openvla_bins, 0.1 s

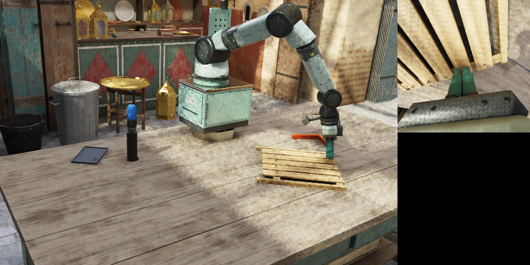R 501 83 1569, 11 95 30, 28 -32 91, 6. Camera 645, 4 -94 -35

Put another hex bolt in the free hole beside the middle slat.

128 129 129 128 128 128 0
